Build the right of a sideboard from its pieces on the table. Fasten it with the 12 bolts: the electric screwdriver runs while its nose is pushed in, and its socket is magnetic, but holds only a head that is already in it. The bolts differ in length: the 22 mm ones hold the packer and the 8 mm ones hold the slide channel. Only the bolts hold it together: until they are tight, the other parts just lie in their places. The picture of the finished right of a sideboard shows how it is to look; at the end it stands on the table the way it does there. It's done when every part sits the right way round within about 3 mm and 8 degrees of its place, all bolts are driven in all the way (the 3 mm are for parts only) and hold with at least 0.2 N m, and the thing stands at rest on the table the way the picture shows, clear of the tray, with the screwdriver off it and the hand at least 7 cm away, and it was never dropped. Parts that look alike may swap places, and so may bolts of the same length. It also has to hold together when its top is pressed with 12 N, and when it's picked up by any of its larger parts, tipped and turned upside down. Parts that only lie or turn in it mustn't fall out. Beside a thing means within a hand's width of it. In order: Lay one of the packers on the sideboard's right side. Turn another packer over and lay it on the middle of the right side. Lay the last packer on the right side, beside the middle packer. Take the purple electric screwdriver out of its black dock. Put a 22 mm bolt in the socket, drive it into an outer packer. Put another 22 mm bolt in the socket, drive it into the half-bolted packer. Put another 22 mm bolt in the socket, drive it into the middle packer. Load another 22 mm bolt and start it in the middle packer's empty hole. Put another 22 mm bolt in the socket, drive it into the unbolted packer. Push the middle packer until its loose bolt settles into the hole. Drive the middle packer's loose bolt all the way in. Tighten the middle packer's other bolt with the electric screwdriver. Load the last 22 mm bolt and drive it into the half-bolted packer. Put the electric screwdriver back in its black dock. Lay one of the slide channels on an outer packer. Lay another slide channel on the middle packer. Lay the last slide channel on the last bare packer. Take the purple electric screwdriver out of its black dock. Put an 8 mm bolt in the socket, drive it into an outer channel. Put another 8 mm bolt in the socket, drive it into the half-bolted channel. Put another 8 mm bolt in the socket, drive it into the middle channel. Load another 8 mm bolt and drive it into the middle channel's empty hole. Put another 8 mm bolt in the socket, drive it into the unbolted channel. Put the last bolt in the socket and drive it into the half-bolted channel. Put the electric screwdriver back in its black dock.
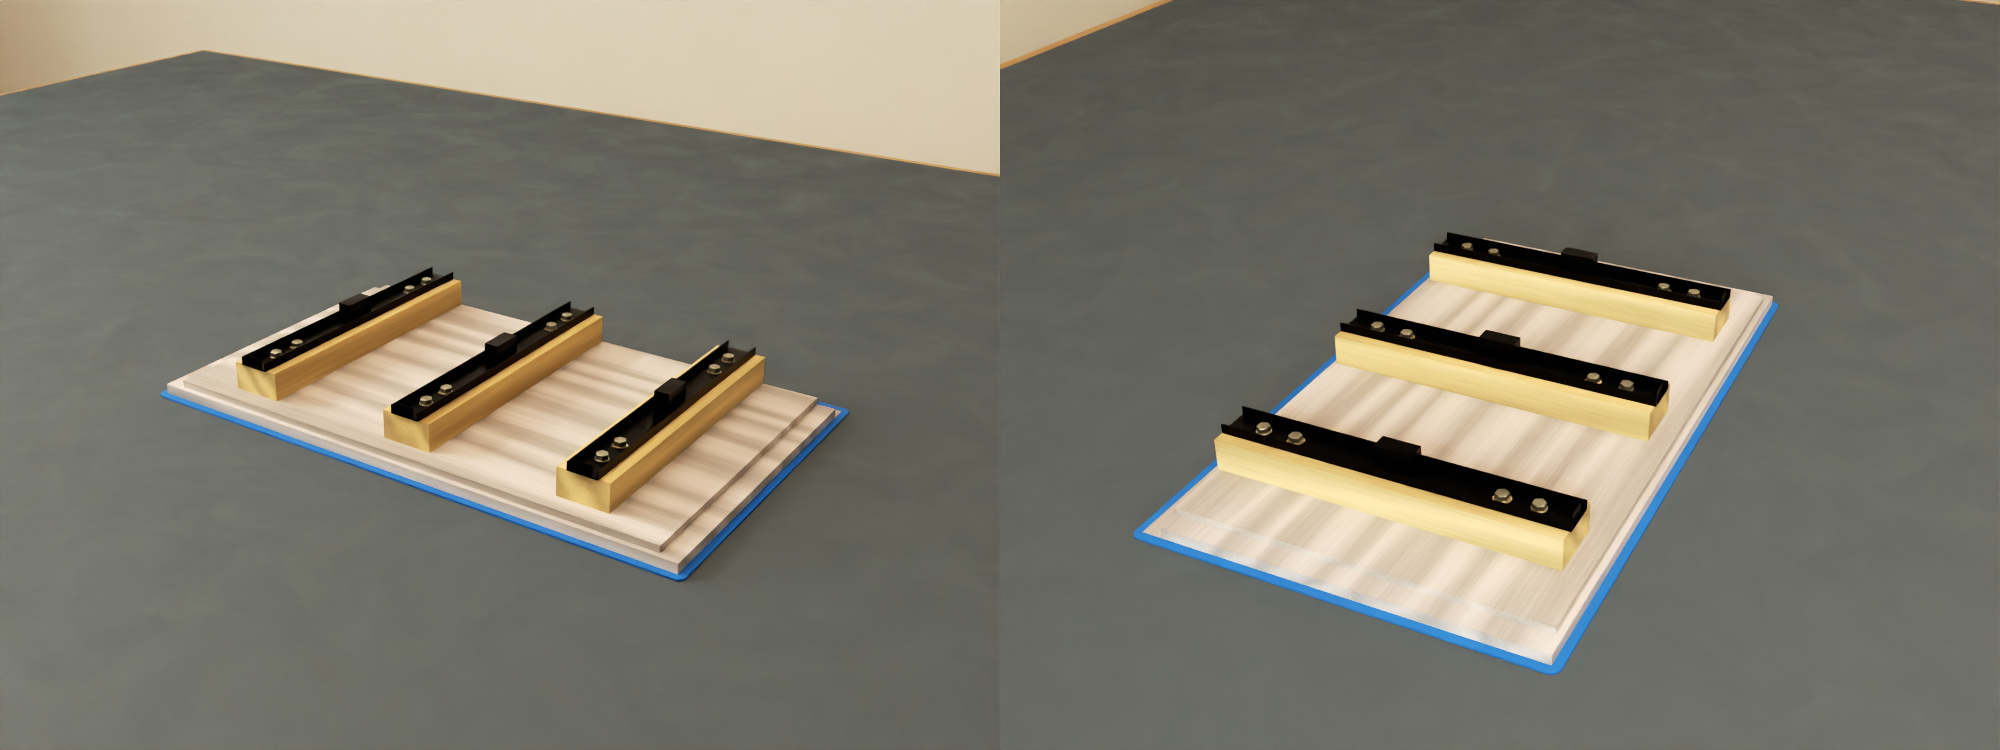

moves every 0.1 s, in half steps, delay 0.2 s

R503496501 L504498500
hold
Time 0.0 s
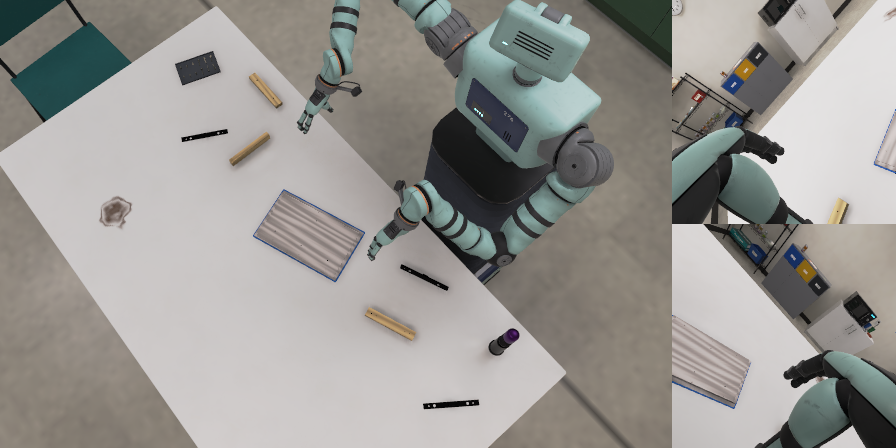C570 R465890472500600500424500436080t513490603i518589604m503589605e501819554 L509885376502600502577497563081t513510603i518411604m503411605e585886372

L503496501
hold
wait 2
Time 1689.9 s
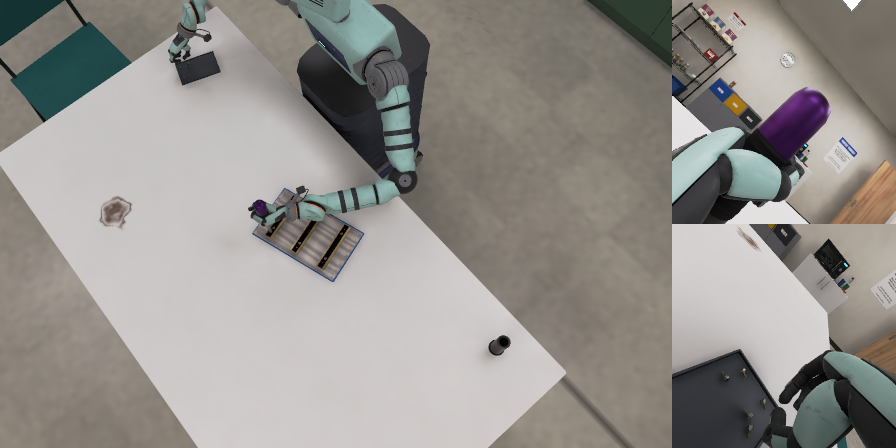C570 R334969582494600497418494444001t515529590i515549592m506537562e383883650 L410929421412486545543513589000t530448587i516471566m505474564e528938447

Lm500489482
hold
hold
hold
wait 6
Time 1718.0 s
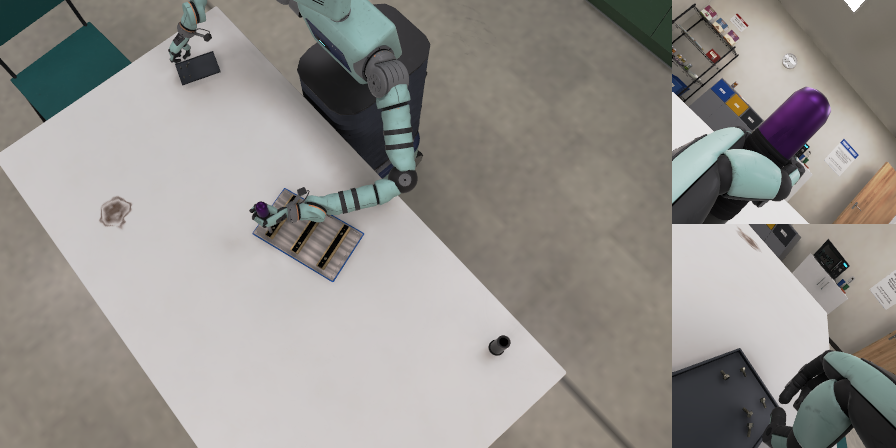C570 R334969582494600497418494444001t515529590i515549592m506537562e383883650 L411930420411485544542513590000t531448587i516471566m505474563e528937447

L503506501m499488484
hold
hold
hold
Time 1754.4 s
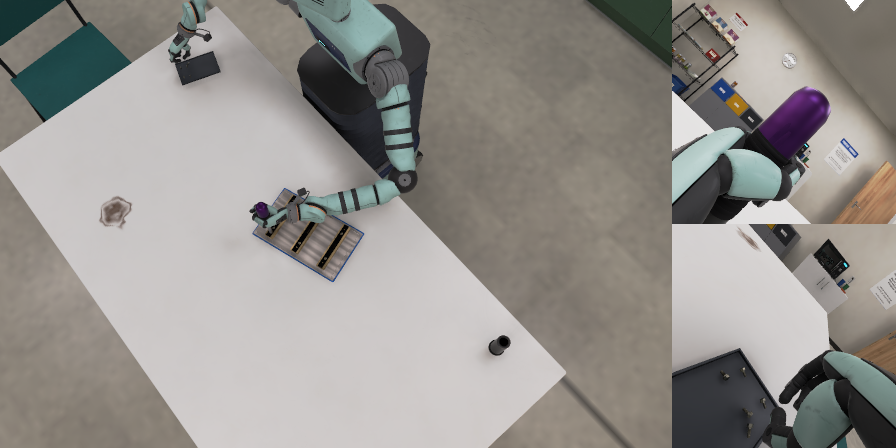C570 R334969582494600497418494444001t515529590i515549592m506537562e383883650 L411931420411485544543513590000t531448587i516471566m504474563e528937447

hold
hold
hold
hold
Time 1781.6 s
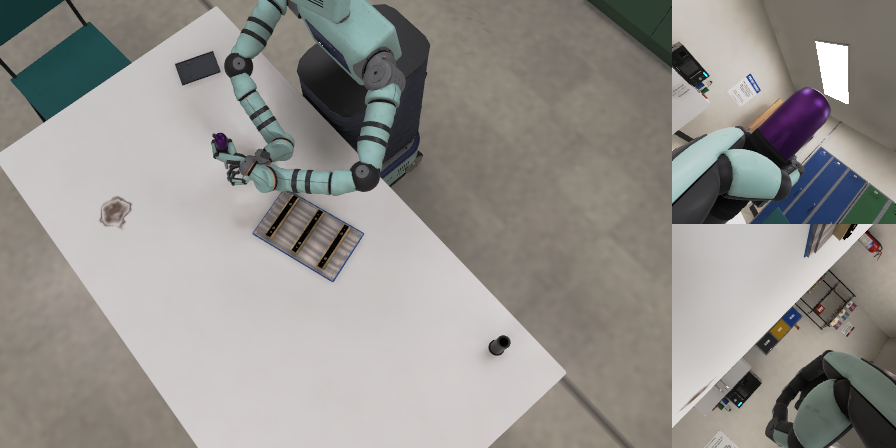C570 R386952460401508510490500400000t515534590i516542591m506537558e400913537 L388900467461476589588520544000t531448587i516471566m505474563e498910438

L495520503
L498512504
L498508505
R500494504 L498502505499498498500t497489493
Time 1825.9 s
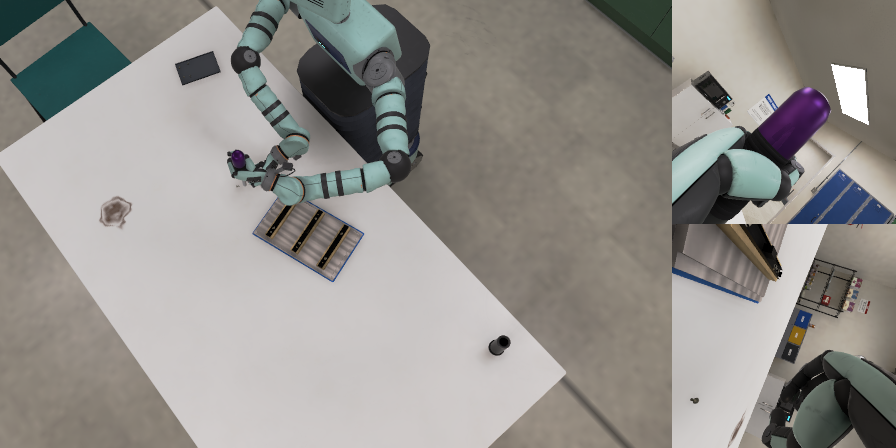C570 R413954457429570512474489404002t515528591i515550591m506536562e409895530 L407872439452476584584517552000t531447587i516471566m505474563e519887436

R620448485472528398500e487496505
R569456493485518437500
R526478501
R506492503497500495500
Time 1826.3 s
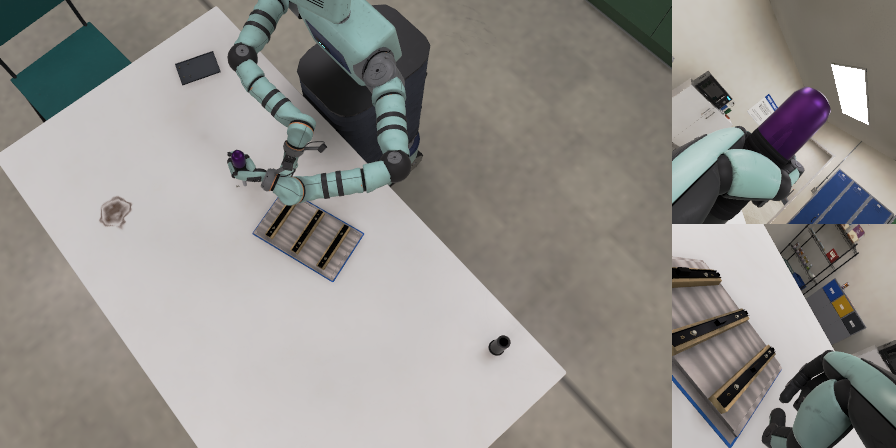C570 R440946452497600501448500414002t515528591i515550591m506536562e406893531 L407872439452476584584517552000t531447587i516471566m505474563e519887436

hold
hold
hold
hold
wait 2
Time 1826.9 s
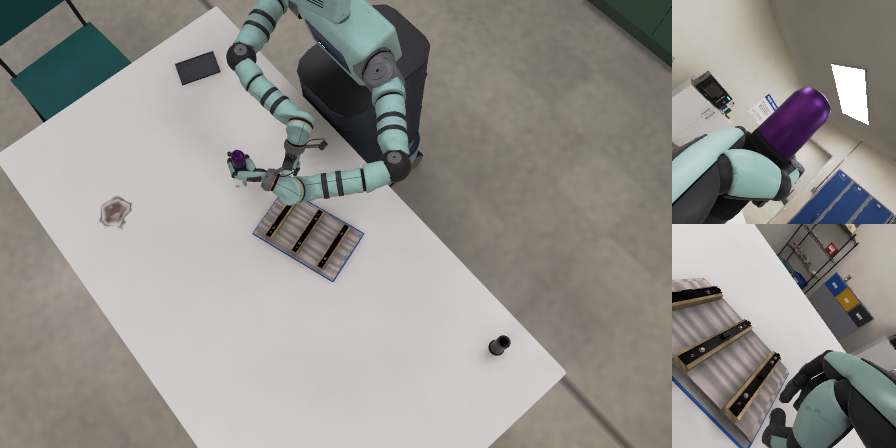C570 R441946452500600500448500414002t515528591i515550591m506536562e406893531 L407872439452476584584517552000t530447587i516471566m504474563e519887436

hold
Lm499489483
Lt497489493
hold
hold
hold
Lm500488484
hold
Lm501488484
hold
hold
Lt498489493
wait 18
Lt499489493m500489483
Li501492476
hold
hold
Lt498489493
hold
hold
hold
hold
hold
hold
hold
Lt497489493
hold
hold
hold
hold
hold
hold
hold
hold
hold
Lt498489493
hold
Lm499488484
hold
hold
hold
Lm500488484
hold
hold
Lm501488484
hold
Li500492476
hold
hold
hold
hold
hold
Li501492476
hold
hold
hold
hold
hold
hold
hold
Lm500489483
hold
hold
L504500500
L513510486497498499500
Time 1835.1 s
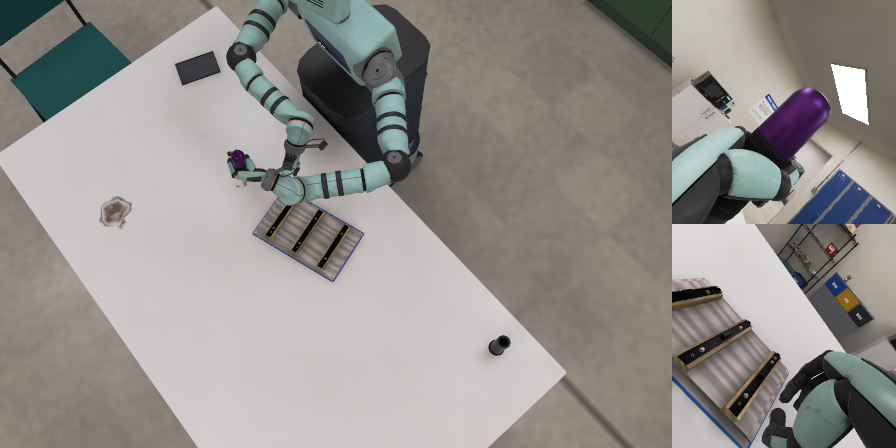C570 R441946452500600500448500414002t515528591i515550591m506536562e406893531 L407872439452476584584517552000t530447587i516471566m505474563e519887436

L521522468496496498500
L528536448496496498500
L533544436498494497500
L537548435497492495500
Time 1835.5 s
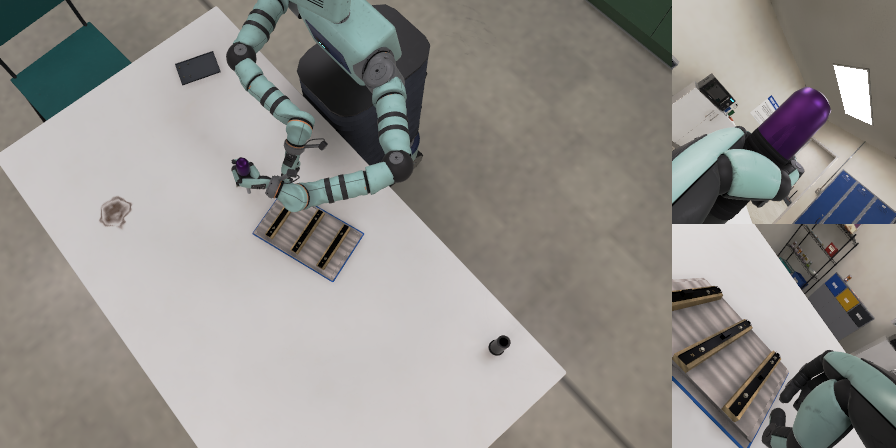C570 R441946452500600500448500414002t515528591i515550591m506536562e406893531 L411878431450477584583517554000t530447587i516471566m505474563e522889436

L540548441497494495500
L545546449497494495500
L549546456495494496500
L555544464495494496500
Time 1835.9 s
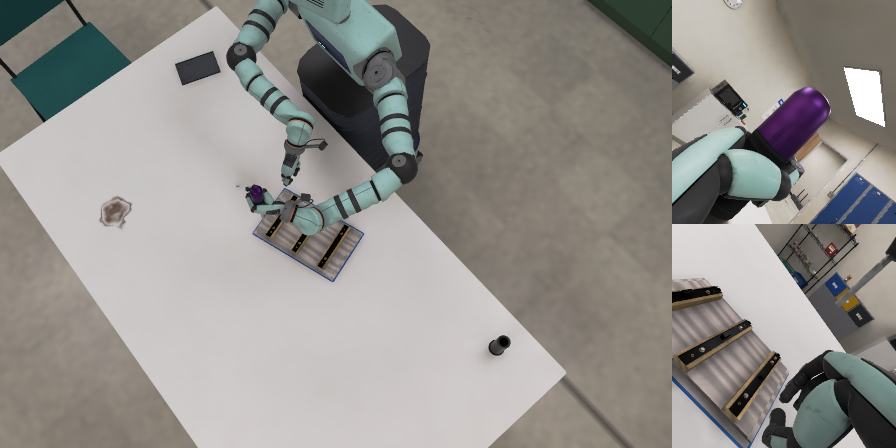C570 R441946452500600500448500414002t515528591i515550591m506536562e406893531 L420890417445480581580515558000t530447587i516471566m505474563e525892436

L561544470497494495500m499488484
L569544472497494495500
L574544476495494496500
L576544480496494498500
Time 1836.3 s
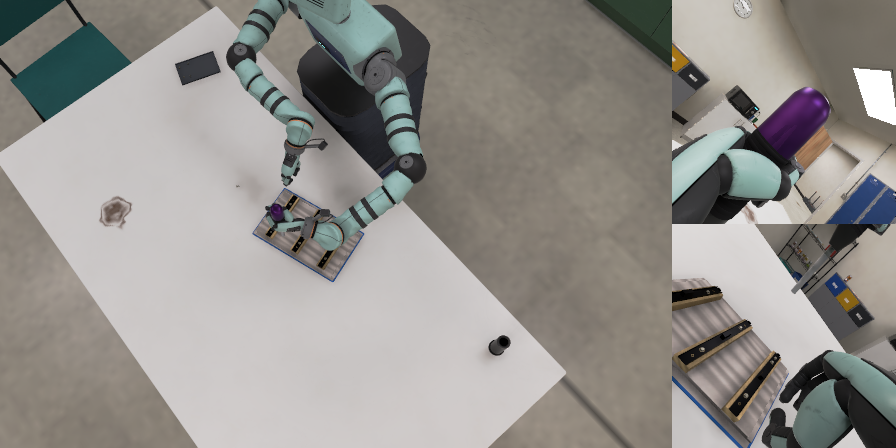C570 R441946452500600500448500414002t515528591i515550591m506536562e406893531 L434901408440483578577513562000t530447587i516471566m504474563e532894437

L571540483498494497500m500488484
L553530488498496497500
L533518493m501488484
L515506498t499489493
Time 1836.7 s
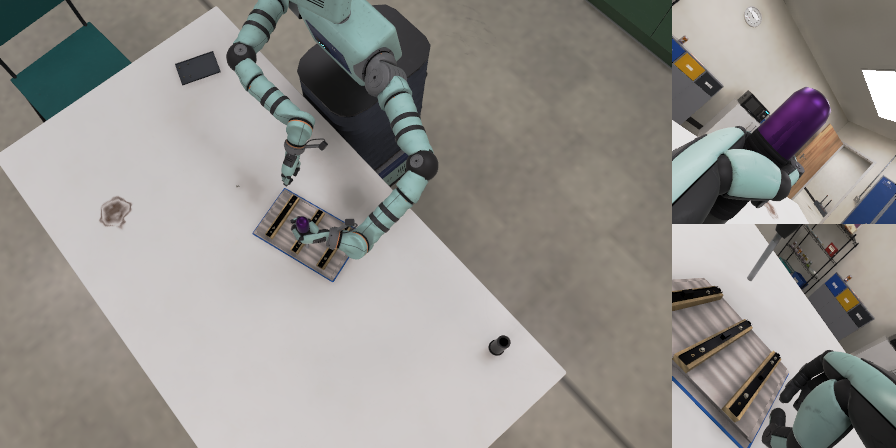C570 R441946452499600500448500414002t515528591i515550591m506536562e406893531 L449911403436486575574512566000t530447587i516471566m504474563e540894439

L504498502497500499500
hold
hold
hold
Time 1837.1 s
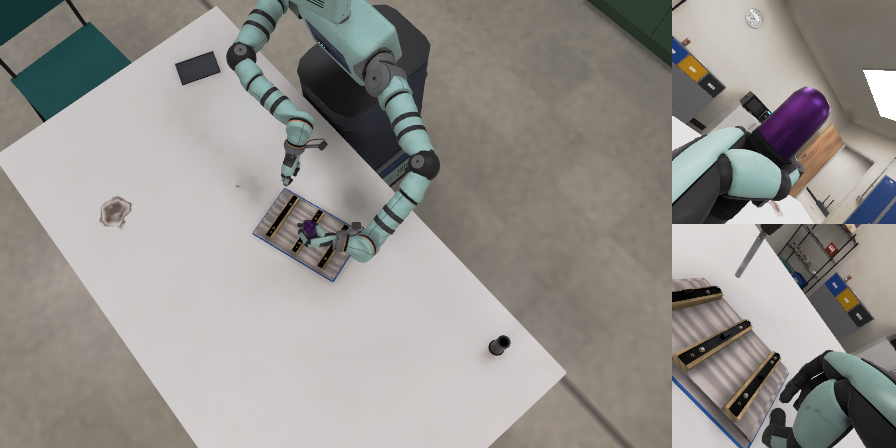C570 R441946452500600500448500414002t515528591i515550591m506536562e406893531 L451912402436486575574513566000t531447587i516471566m505474563e540895439

hold
L500494504499500498500t498489493
hold
hold
hold
hold
hold
hold
Lt497489492
hold
hold
hold
hold
Lt498489494
hold
hold
Lt498489493
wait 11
Lt498489492
hold
Rt500499502i500502503
Rt500493508i498510510
Rt500481514i497525514 Lt498489493
Rt500468511i498533509
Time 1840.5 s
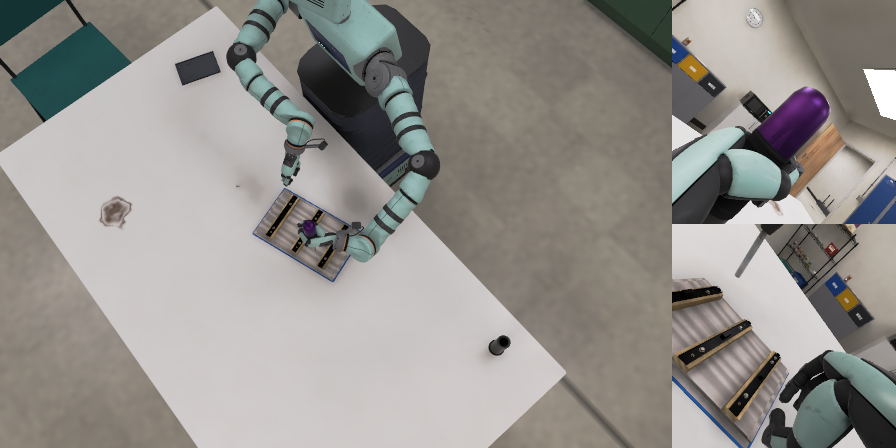C570 R441946452500600500448500414006t515526593i515554596m506536562e406893531 L450912402436486575574512566000t530447586i516471566m505474563e540895439

Rt500470505i500527502
Rt498480500
Rt498490498
Lm500488484
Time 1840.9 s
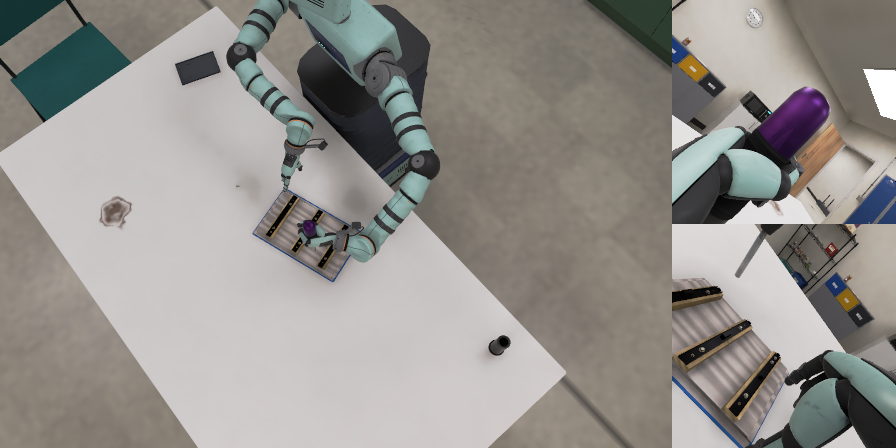C570 R441946452500600500448500414056t514494604i513588604m506536562e406893531 L450912402436486575574512566000t530447587i516471566m505474563e540895439

hold
hold
hold
hold
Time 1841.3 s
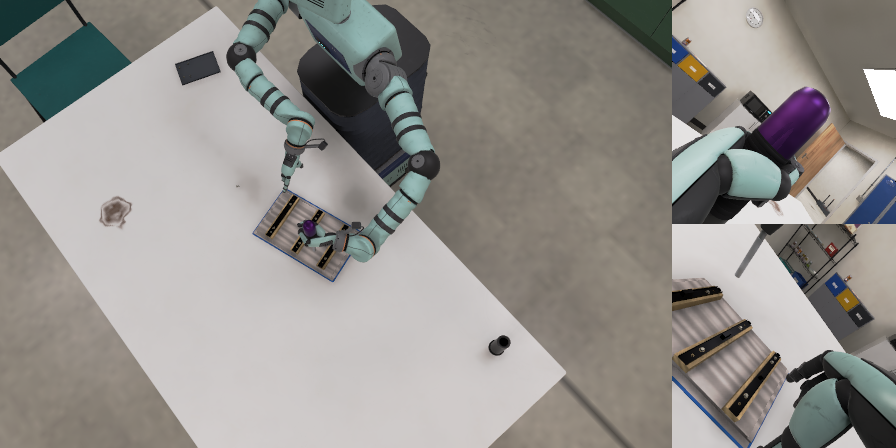C570 R441946452500600500448500414060t513490603i513589604m506536562e406893531 L450912402436486575574512566000t530447587i516471566m505474563e540895439

R501498502t500502501i500498501
R501502497500498500500
R500508491500496500500t500508501i500496501
R498514485500492500500i500496501
R499516482499492498500t500511500i500492500
R499518482499492498500t500505500i500495500
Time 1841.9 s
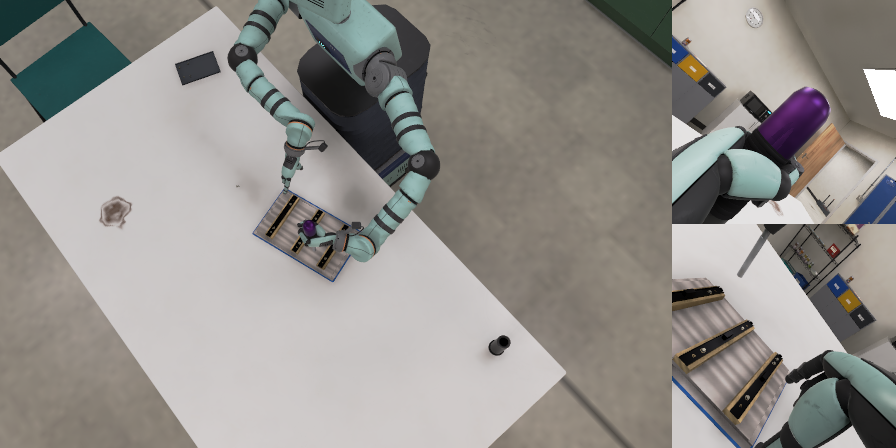C570 R441948450500600501450500413053t513495604i513585605m506536562e407896530 L450912402436486575574512566000t530447587i516471566m505474563e540895439

R499518482498492501500t500508500i500491500e519512494
R502516483498492501500t500506500i500489500e523500492
R504514482500492500500t500511500i500488500e525498491
R501516481500492500500t500512500i500489500e525500491
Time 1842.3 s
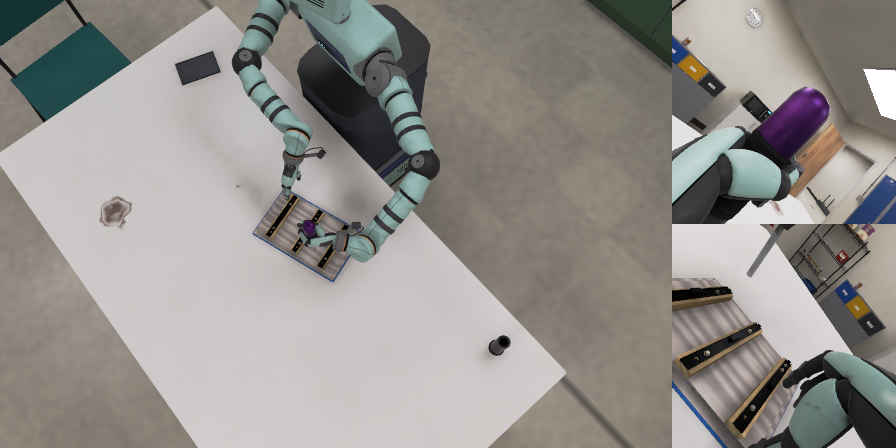C570 R441953445500600501456501410040t513504604i513576605m506536562e411898529 L450912402436486575574512566000t530447587i516471566m505474563e540895439

R498516480497492499500t500510500i500488500
R496514481497492499500t500509500i500489500
R500514484500492500500t500508500i500488500
R500514484500492500500t500509500i500494500
